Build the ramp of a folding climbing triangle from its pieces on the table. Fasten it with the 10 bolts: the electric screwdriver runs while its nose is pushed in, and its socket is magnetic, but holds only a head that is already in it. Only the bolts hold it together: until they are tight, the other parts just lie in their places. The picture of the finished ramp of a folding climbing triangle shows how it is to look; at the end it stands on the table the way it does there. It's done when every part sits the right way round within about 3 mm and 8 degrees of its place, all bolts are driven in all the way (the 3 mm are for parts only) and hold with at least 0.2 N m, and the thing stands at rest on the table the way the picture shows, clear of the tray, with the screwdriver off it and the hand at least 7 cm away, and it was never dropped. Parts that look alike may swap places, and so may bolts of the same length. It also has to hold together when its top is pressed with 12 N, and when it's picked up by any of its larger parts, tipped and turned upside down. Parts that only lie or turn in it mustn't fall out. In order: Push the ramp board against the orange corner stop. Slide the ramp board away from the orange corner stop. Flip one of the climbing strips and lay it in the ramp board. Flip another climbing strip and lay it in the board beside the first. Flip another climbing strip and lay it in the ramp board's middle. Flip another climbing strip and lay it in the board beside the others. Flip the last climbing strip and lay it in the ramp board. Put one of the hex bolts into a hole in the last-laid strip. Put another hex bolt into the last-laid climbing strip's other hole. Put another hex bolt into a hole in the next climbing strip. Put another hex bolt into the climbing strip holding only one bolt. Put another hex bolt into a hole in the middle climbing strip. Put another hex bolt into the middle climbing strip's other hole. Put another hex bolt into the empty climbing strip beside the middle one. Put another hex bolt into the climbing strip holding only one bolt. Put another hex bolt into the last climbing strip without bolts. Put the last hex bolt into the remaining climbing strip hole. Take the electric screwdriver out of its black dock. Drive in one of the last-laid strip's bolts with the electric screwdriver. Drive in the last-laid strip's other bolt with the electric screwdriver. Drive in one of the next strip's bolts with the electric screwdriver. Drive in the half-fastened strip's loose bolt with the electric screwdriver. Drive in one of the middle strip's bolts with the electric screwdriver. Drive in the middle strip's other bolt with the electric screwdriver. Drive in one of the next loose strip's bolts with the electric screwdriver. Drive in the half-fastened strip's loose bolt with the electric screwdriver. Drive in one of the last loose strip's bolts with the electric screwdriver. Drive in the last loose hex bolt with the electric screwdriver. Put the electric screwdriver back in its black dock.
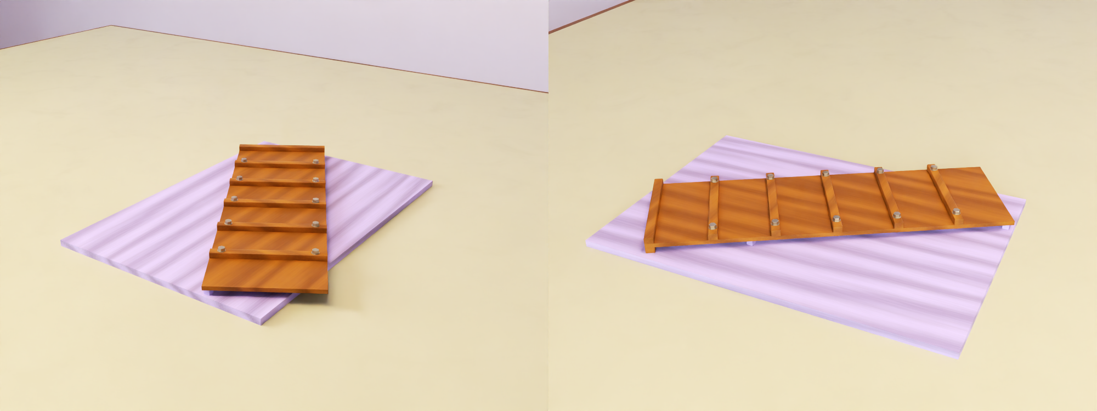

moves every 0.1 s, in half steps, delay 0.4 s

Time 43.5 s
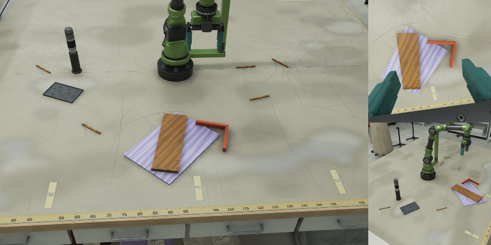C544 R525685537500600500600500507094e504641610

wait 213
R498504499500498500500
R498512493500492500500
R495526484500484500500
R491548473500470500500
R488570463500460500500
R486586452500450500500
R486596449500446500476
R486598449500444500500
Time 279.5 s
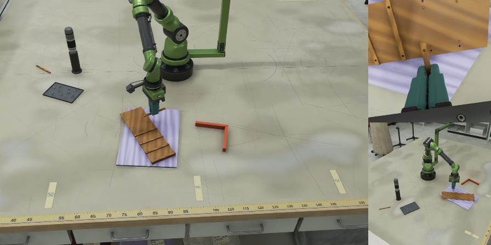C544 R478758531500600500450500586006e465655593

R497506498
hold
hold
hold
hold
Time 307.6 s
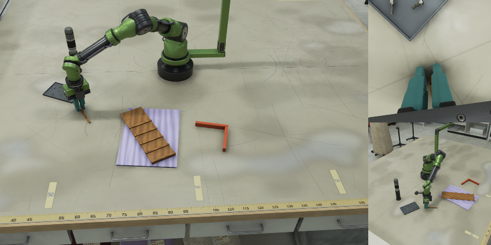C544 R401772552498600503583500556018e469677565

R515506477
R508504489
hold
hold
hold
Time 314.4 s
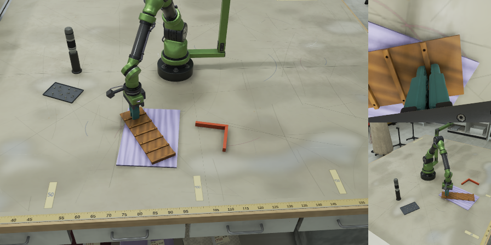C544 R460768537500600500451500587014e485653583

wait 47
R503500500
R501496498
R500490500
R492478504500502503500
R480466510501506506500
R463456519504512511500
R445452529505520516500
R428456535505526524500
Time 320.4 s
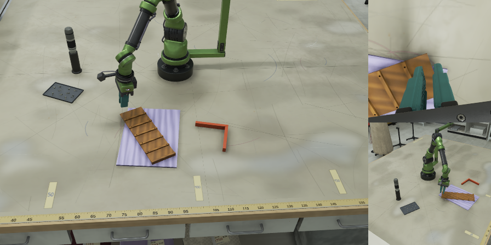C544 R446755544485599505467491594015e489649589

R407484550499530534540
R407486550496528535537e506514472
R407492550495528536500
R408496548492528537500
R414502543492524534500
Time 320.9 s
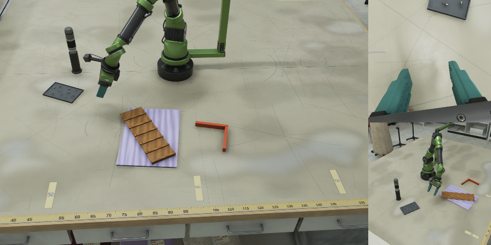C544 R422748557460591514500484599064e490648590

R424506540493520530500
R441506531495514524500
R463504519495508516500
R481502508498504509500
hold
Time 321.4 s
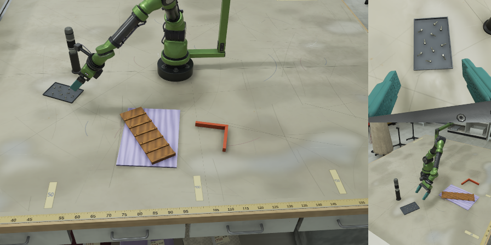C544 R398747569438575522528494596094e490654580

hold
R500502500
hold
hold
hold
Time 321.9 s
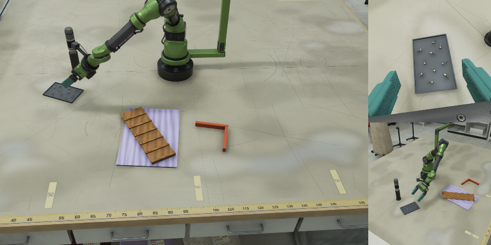C544 R391748573432569524534500594094e489660572

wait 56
R496500502500504500500
R491502506500510500500
R480508513503518500500
R467514517506530502500
R455518523509540504460
R447526527511546508460
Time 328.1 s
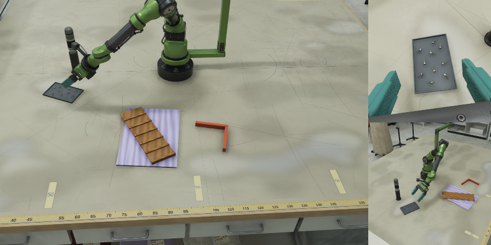C544 R390748573432569525535500594094e489660572

R441532531515548514460
R440538532517548518460
R444540530517544521460
R453540525515538519466
R464534518512528517500
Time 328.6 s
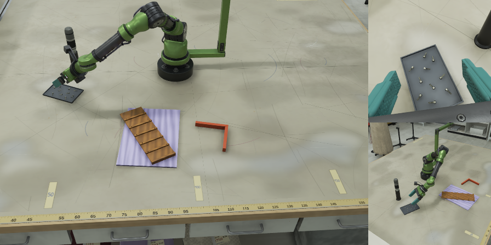C544 R381752579441565548561496579088e478672564

R475524513510518513500
R485514506507508508500
R493504502
R497500500500500500500
hold
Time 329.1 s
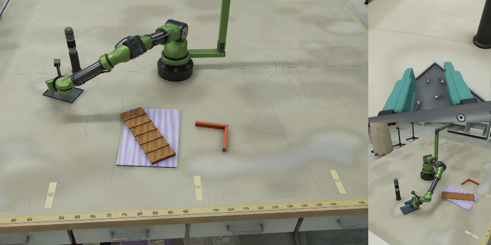C544 R367762586456547576586499550037e461701558

hold
hold
hold
hold
hold
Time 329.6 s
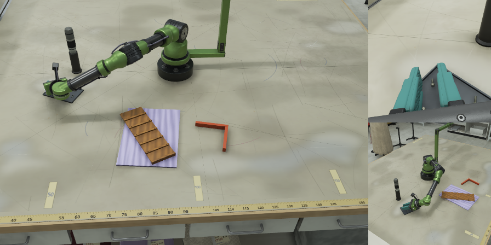C544 R365764587458544580588500547025e458706559

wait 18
R500500500500500500497
hold
hold
hold
R500500500500500500497
hold
R500500500500500500497
hold
R500500500500500500497
hold
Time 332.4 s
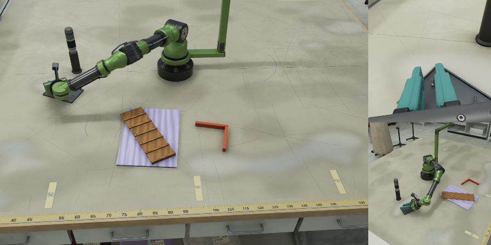C544 R365764587458544579588500547019e458706559

hold
R500502500
R500506500
R500510500500498500500
R502514501500498500503
R503516500
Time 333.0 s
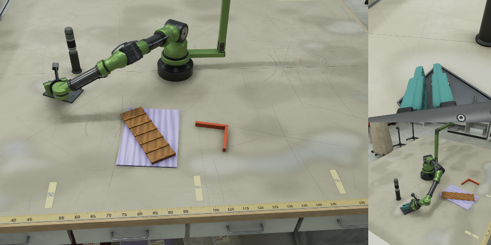C544 R365764587458544579588500547013e458706559

R500514500
R498510499
R500506500500500500503
R500502500500500500497
hold
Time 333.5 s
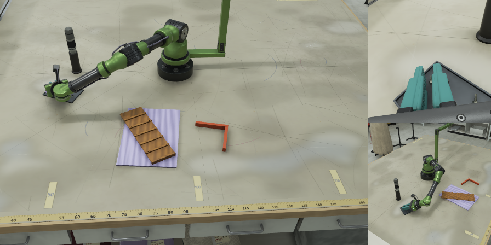C544 R366767587457544579588500548013e458708558

hold
hold
R502502501500500500497
hold
R500502500498500499497
hold
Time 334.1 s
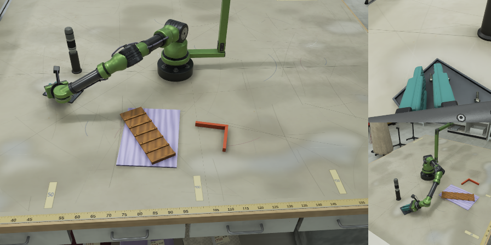C544 R365768587457543579588500548013e458709558

R500502500500500500497
hold
hold
hold
hold
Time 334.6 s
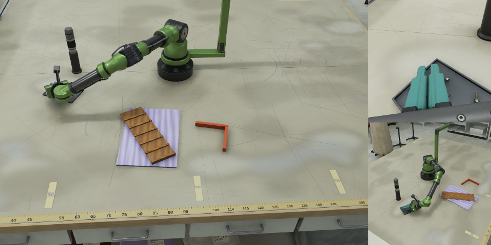C544 R365768587457544579588500548006e458708558

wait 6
R500502500
R500498500
R501492498498500499500
R508480496497500498500
R520470490492498497500
R540466480486500492500
R562466475478500489500
R581468466474500485500
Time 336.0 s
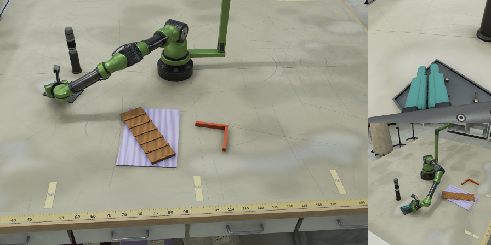C544 R366767587457544579588500548006e458708558

R593472460469500481500e559404515
R599476460467502480500
R600480461467502480500
R600482458467502480500
R601484456466502479500
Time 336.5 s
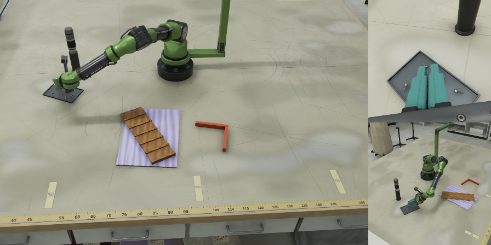C544 R381758580462561569587500549006e468689558

R603486458466500479500
R602488459466500479500
R600490458466502479500
R600492458466502479500
R600496458467500480500
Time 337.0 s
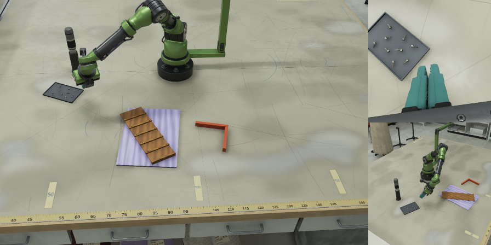C544 R408753569475585546588500548006e481666569

R601498456467500480500
R603500458466500479500
R603502458466500479500
R600506458467500480500
R596512460469500481500
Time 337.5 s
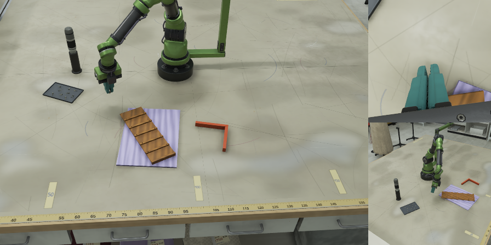C544 R435751557492598516587499549006e489651585

R580516468473500482500
R558520476480500487500
R534518485488500493500
R515514494494502495500
R505508496
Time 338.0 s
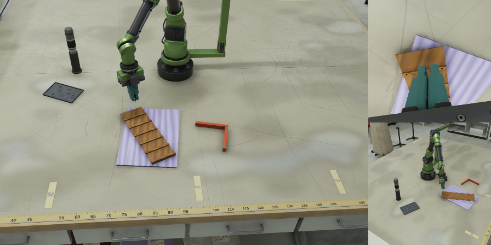C544 R461753546509599486587499549006e493645598

hold
R500500500
hold
hold
hold
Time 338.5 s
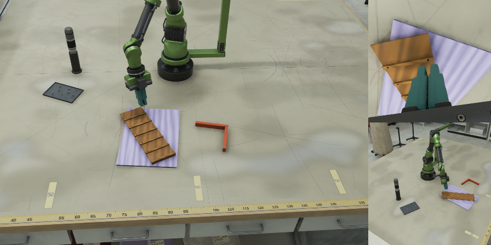C544 R468757543514597478587498549006e492645598

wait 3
R500502500
R499506502
R499512502e504504488
R498520503
R498526503
R498526503
R499522502
R500516500
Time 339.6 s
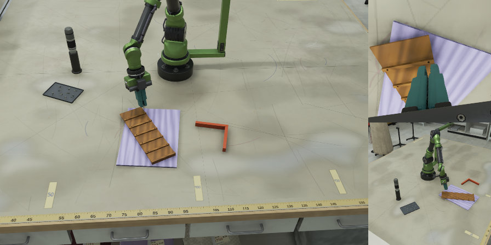C544 R468759543514597478587498549006e493645597

R498512499
R498508499
R500506500
R500504500
hold
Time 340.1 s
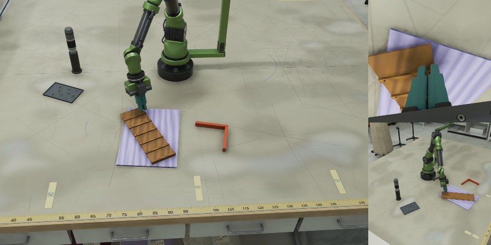C544 R467764544514597478587498549006e491647592

hold
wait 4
R500502500
hold
R500504500
R500506500
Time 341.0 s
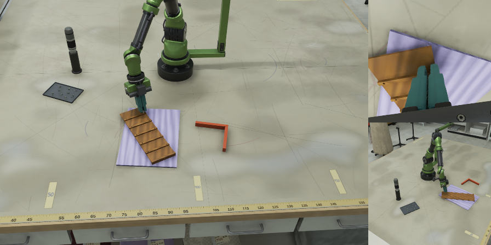C544 R467766544514597478587498549006e490648591

R500506500
R500504500
R499502502500500500505
hold
hold
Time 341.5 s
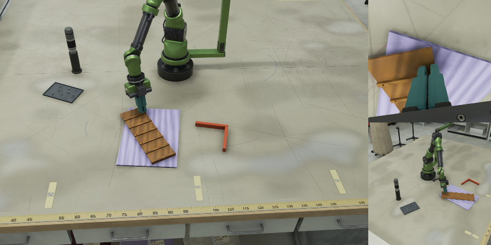C544 R467767544514597478587498549006e490648590

R500500500
hold
hold
hold
hold
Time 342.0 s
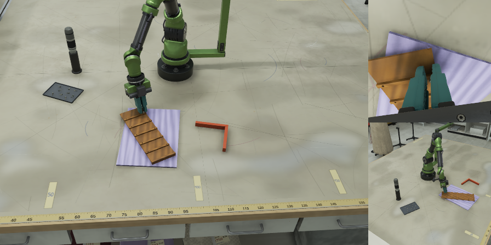C544 R467767544514597478587498549011e490648590

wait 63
R500498500
R500494500
R496484502502500501500
R485474506506500502500
R470466513513502503500
R450464522523506503500
R431470535533510503500
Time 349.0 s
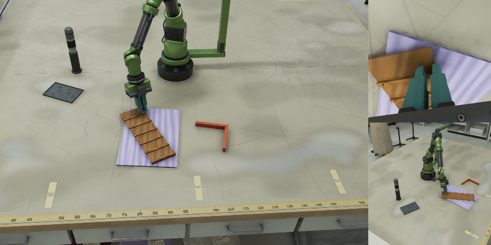C544 R467766544514597478587498549011e490648591

R412478543541512506500
R402486549546512510500
R400490549548512509500
R398494548547514511515
R398500548546512512500e469564426
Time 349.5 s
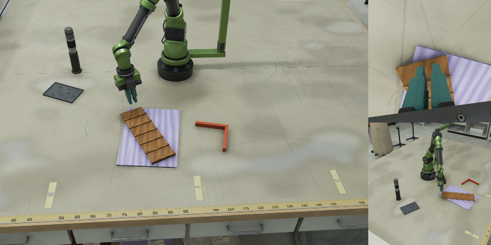C544 R455757550511599498590491543011e491647591

R399504546547512514500
R401506548546512515500
R400510549546510515500
R398512548545508517500
R398516548545508517500
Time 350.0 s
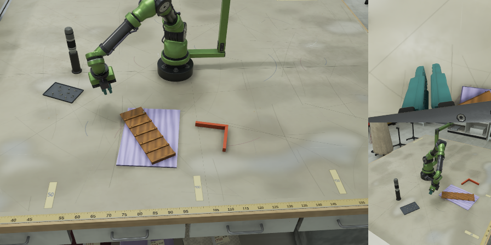C544 R428756563504592539595484527018e484659574

R401522548544508518500
R406524544541506519500
R418522538535504517500
R434520530529504512500
R457516520520502510500
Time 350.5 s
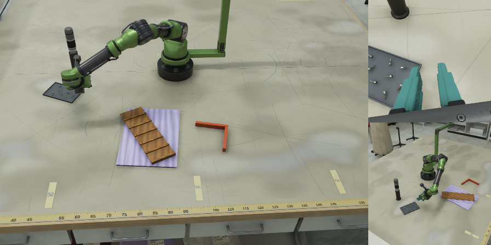C544 R400759576499567574599490511026e469684560

R476510512511500506500
hold
hold
hold
hold
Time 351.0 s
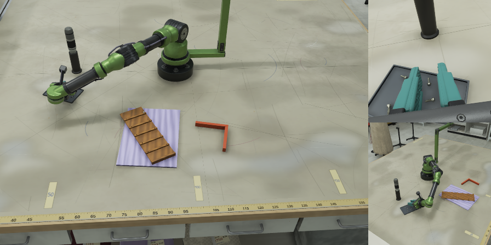C544 R383764584495545589600500506026e454710561

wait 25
R500500500500500500497
hold
hold
hold
hold
R500500500500500500497
hold
R500500500500500500497
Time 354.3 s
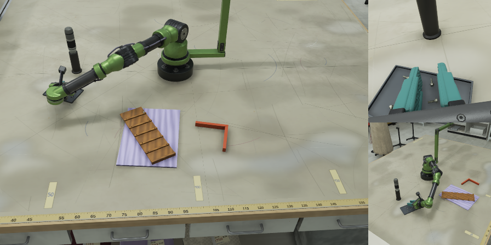C544 R383764585495544590600500506025e453712561

hold
R500500500500500500497
hold
hold
R500502500
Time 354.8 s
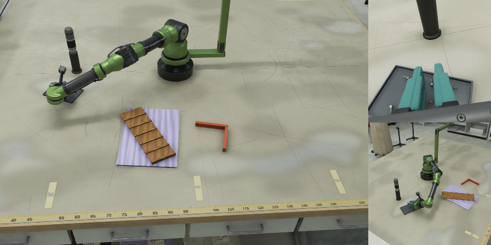C544 R383764585495544590600500506017e453712561

R500504500
R499508502500498500500
R499512502500498500503
R500516500
R500514500
R500512500500500500497
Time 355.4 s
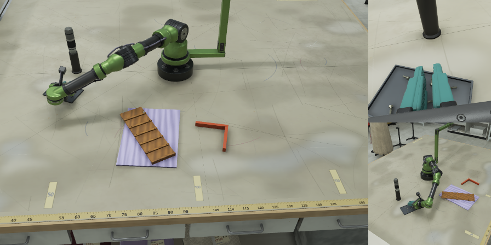C544 R383764585495544590600500506014e453712561

R500508500
R500506500
hold
R500502500500500500497
hold
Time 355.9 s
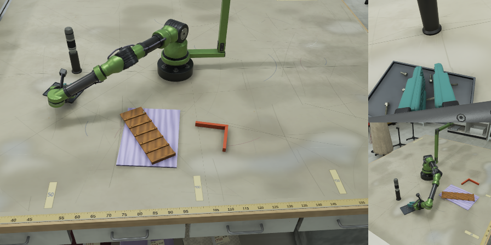C544 R382768585494544590600500507017e453714561

R500502500500500500497
hold
R500502500500500500497
hold
hold
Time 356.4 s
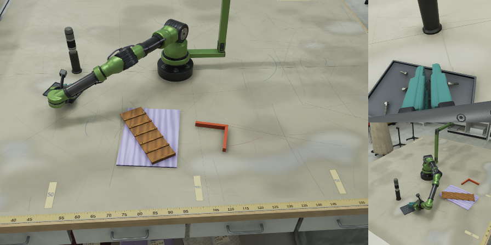C544 R382768585494544590600500507011e453714562

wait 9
R500500500
R500496500
R504486498497498500500
R512474491492498497500
R526466479485498493500
R543462467477498490500
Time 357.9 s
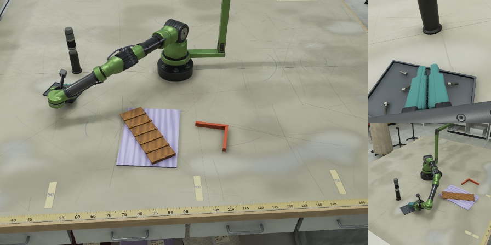C544 R382768585494543590600500507006e452714562

R560462455468496486500e552410492
R574466446461494482500
R583472440456492482500
R586476437455490483500
R585480434453490482500
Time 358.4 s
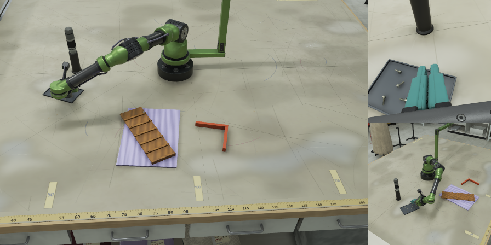C544 R389760580495556583599496509006e458702559

R585484434453490482500
R584488436454490485500
R586490437453488486500
R586494437451488488500
R586498437451486488500
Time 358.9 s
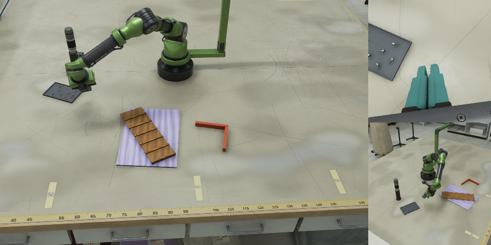C544 R411753563500585553597486522006e474675564

R586504437451486488500e530456550
R583508437452488491500
R575514444458490493500
R558518456466490495500
R539518472477492497500
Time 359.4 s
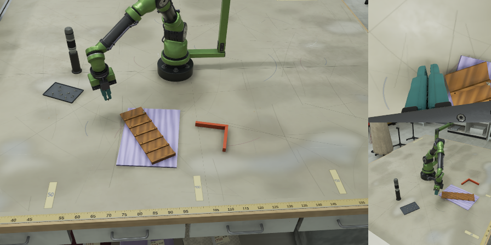C544 R435752546507599511591489540006e484656578

R521516486486496499500
R508510493
hold
hold
hold
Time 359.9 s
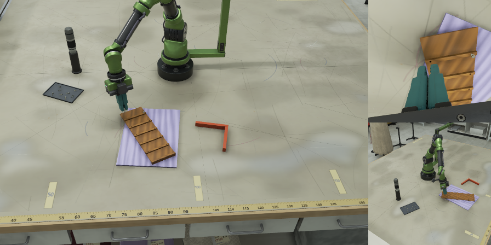C544 R450756534511597481587499549006e487651586

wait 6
R500502500
R500508500
R500516503
R499524504
R499528504
R499526502
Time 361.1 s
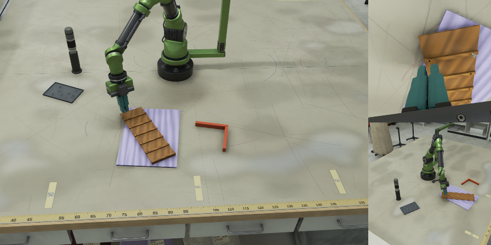C544 R451757534512597479587500549006e487651586

R500522500
R500516500
R500510500
hold
R500502500
